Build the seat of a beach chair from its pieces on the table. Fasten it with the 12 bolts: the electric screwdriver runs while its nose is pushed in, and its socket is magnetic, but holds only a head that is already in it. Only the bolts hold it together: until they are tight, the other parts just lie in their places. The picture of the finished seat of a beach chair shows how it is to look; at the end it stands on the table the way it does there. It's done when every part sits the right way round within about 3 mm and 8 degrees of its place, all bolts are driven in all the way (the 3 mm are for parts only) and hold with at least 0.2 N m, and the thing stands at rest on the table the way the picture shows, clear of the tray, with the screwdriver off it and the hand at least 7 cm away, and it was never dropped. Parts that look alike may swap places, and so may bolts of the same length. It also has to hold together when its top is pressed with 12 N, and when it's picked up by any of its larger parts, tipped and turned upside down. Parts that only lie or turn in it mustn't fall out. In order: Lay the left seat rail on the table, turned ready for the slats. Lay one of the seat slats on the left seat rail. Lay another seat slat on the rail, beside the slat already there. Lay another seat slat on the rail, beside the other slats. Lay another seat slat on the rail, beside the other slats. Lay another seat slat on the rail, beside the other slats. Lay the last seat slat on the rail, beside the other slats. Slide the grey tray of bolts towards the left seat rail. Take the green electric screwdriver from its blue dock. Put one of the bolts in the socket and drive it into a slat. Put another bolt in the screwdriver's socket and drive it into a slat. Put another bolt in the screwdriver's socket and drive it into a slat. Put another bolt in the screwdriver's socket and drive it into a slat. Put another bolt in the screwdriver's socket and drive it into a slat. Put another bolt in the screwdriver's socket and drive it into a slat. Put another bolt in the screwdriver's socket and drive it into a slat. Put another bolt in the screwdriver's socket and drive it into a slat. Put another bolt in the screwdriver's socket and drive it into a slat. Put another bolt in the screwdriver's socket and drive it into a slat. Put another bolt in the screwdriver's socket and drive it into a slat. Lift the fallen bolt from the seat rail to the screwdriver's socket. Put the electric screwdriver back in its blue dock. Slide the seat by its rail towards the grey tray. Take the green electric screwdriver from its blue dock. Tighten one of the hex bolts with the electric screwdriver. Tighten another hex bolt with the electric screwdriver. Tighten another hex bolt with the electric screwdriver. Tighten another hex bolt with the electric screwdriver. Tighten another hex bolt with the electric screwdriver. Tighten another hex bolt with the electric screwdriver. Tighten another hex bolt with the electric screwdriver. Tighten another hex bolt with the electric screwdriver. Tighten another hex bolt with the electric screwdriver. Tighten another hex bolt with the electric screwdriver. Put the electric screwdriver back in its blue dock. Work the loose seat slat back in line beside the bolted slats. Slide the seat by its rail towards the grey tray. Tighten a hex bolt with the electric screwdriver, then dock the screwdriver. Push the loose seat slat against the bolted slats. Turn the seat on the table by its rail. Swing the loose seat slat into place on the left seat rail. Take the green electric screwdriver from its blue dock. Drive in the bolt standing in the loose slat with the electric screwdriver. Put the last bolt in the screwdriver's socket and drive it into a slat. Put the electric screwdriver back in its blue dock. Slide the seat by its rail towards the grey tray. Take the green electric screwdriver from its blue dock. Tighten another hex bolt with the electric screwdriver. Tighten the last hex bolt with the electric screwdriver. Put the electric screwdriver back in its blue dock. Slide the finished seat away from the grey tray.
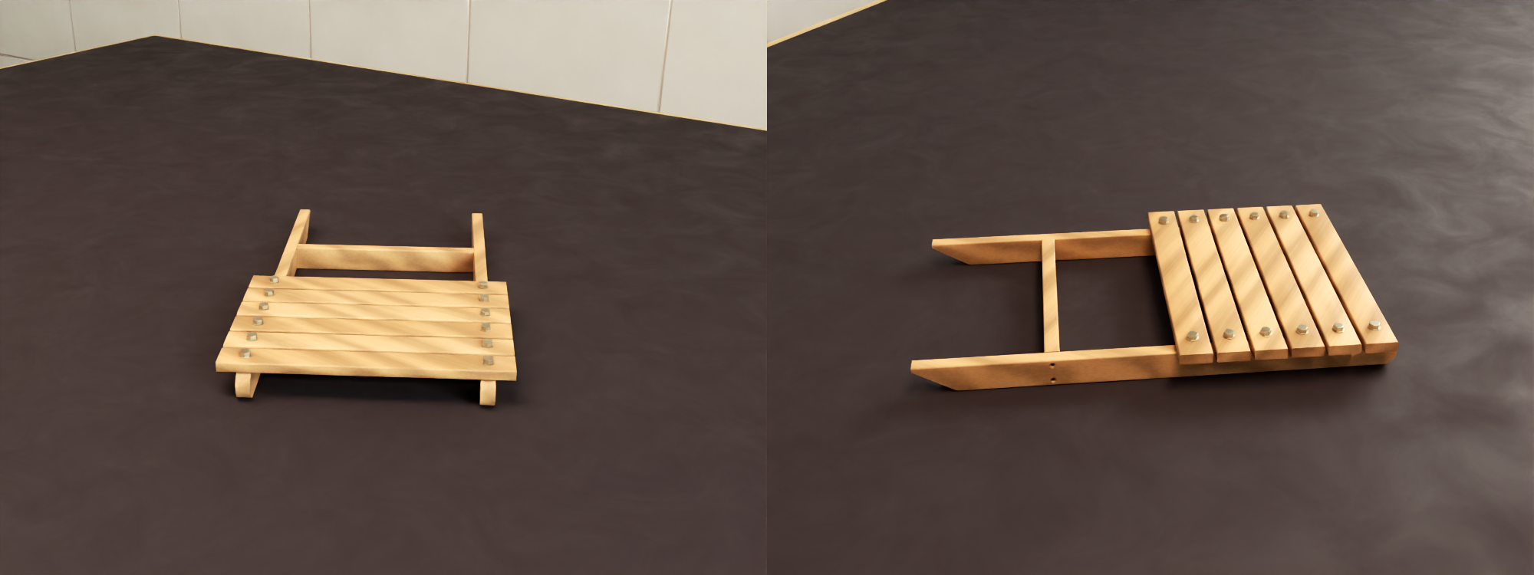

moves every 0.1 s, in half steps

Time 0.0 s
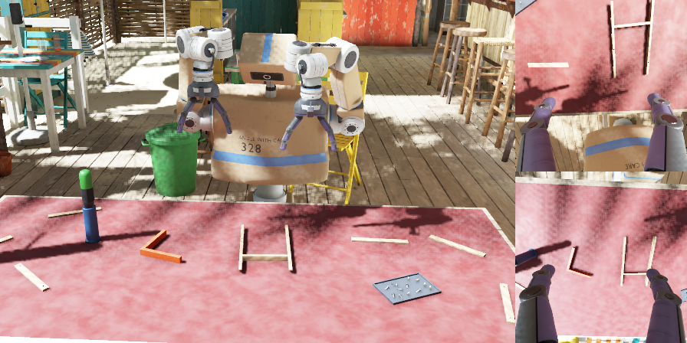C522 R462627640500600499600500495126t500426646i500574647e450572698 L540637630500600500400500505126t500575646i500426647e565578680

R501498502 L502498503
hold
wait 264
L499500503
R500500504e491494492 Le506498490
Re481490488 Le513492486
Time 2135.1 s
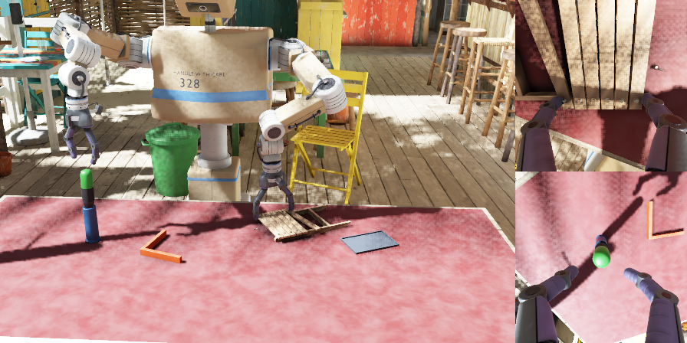C522 R376643623500600500584500446064t500459646i500540646e361561674 L516703657506600503409506458111t500564647i500437648e557605660

Lt500474501i500537500
Lt500473501i500539500
Lt500473501i500541500
L503504505t500507498i500489497
Lt500513497i500481496
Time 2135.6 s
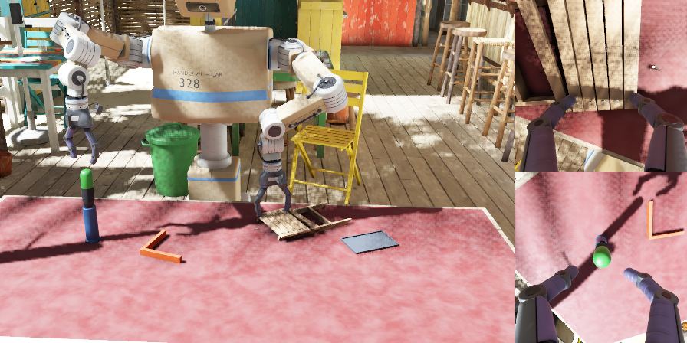C522 R376643623500600499584500446064t500459646i500540646e361561674 L516702657505600502409505459081t500551648i500453649e557604660

Lt500517497i500477495
Lt500515497i500479495
Lt500502500i500484496
Lt500497501
Li500494499
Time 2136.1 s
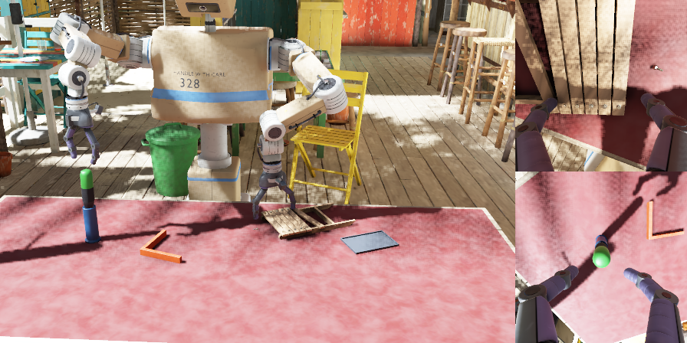C522 R376643623500600500584500446064t500459646i500540646e361561674 L516703657505600502409506458119t500564646i500429644e557605660

Li500506502
Lt500499500i500509503
Li500509503
hold
Li500505501
Li500506501
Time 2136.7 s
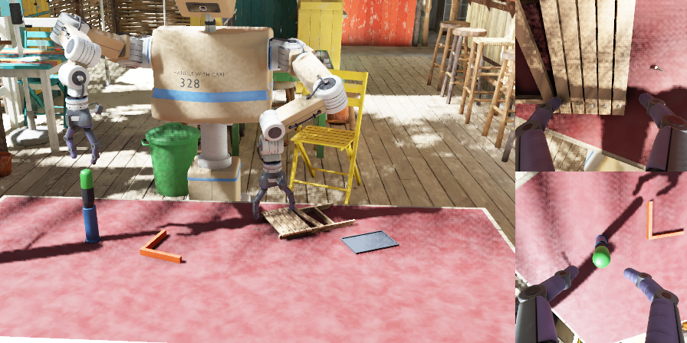C522 R376643623500600500584500446064t500459646i500540646e361561674 L516702657505600502409506458110t500562646i500436646e557605660

hold
hold
Li500503501
hold
Li500502501
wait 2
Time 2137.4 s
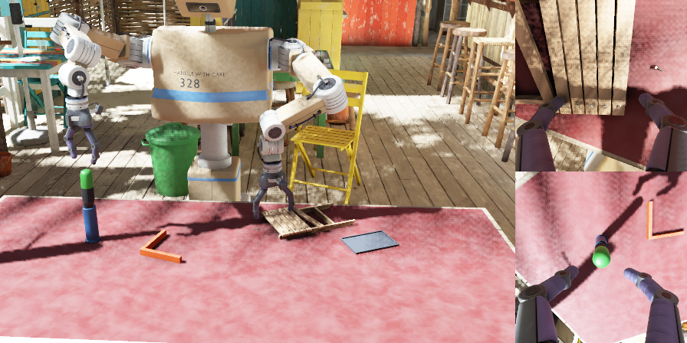C522 R376643623500600500584500446064t500459646i500540646e361561674 L516703657505600502409506458107t500562646i500439647e557605660

hold
hold
Li500501500
hold
hold
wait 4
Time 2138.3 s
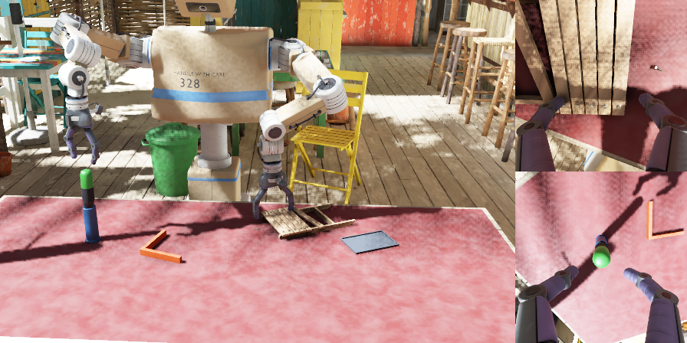C522 R376643623500600500584500446064t500459646i500540646e361561674 L516703657505600502409505458107t500562646i500439647e557605660

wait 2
Li500500499
Li500500499
Li500499500
Li500500501
hold
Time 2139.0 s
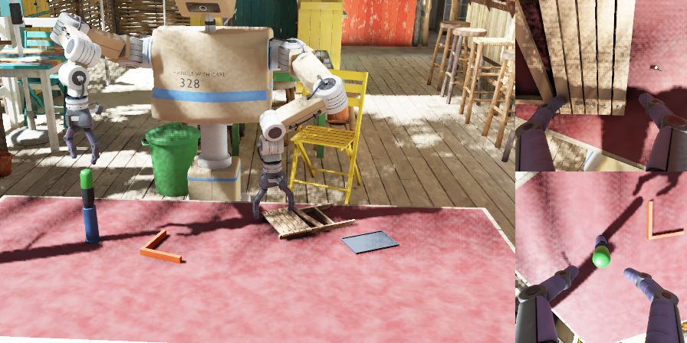C522 R376643623500600500584500446064t500459646i500540646e361561674 L516703657505600502409505458108t500562646i500438646e557605660

hold
hold
hold
hold
hold
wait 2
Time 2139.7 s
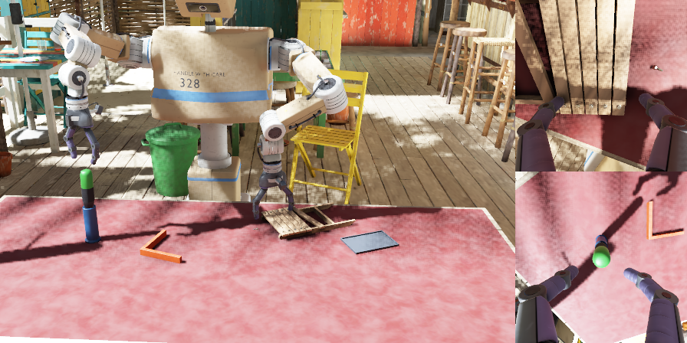C522 R376643623500600500584500446064t500459646i500540646e361561674 L516703657505600502409505458107t500562646i500438647e557605660

hold
hold
hold
hold
hold
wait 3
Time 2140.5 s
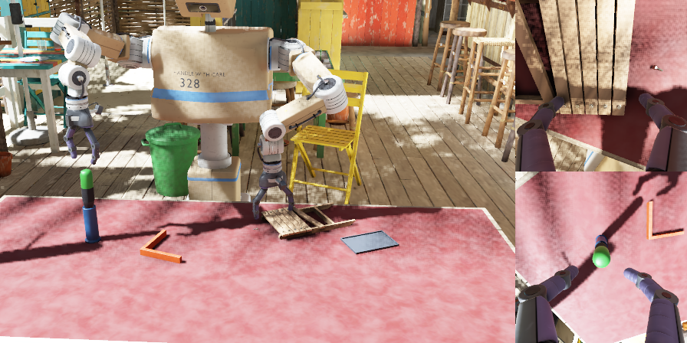C522 R376643623500600500584500446064t500459646i500540646e361561674 L516703657505600502409505458107t500562646i500438647e557605660

hold
hold
hold
hold
hold
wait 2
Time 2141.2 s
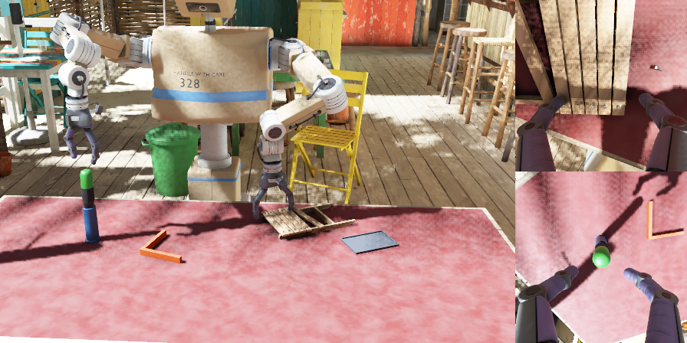C522 R376643623500600500584500446064t500459646i500540646e361561674 L516703657505600502409505458107t500562646i500438647e557605660

hold
hold
hold
hold
hold
hold
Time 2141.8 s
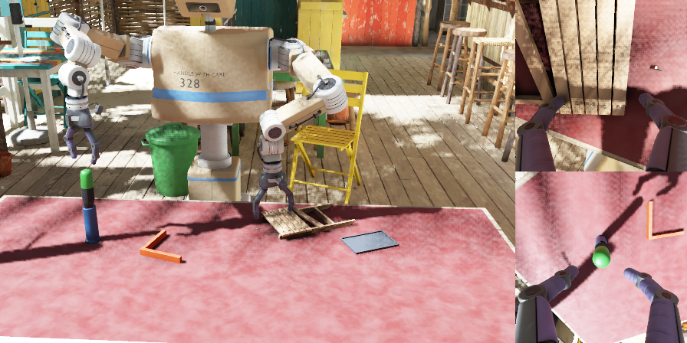C522 R376643623500600500584500446064t500459646i500540646e361561674 L516703657505600502409505458107t500562646i500438647e557605660

hold
hold
hold
hold
hold
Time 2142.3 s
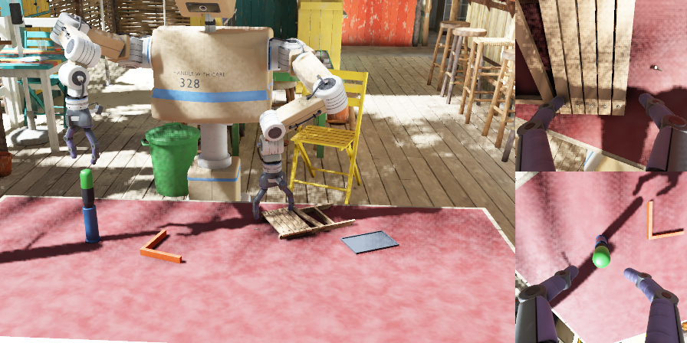C522 R376643623500600500584500446064t500459646i500540646e361561674 L516703657505600502409505458107t500562646i500438647e557605660

L500484504
L500464504
L499456503
L500460500e497466490
L501472502
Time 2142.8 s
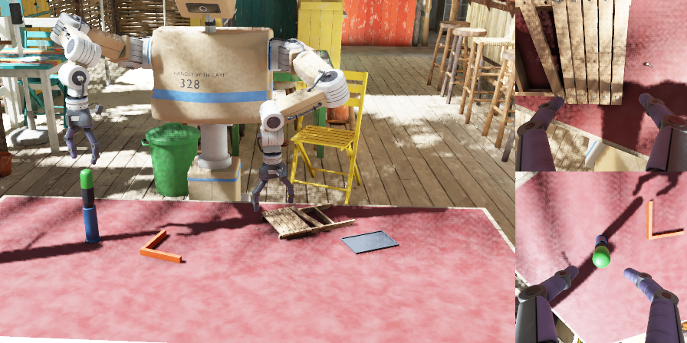C522 R376643623500600500584500446064t500459646i500540646e361561674 L515695657505600502409505458107t500562646i500439647e558600660

hold
hold
L501498502
hold
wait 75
R506504510
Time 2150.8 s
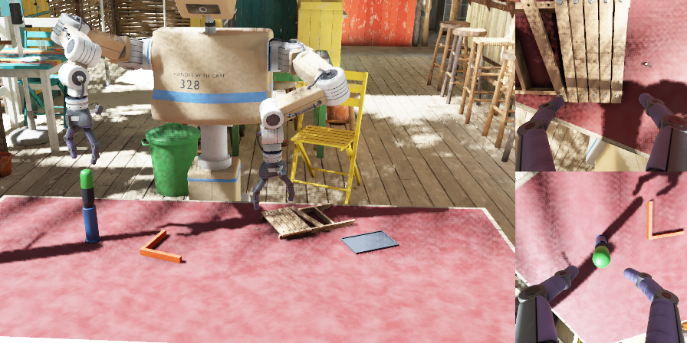C522 R376643623500600500584500446064t500459646i500540646e361561674 L516694658505600502409505458107t500562646i500439647e558598659

R516516528e490498506
R528532548
R538546566
R544556576
R546558580e480526502
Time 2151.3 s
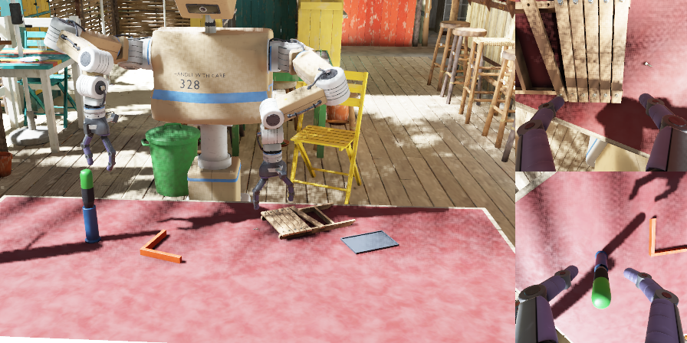C522 R385654637499600499584500446064t500459646i500540646e354564676 L516694658505600502409505458107t500562646i500439647e558598659

R546560580
R545562578
R539556568
R534548559
R528538548
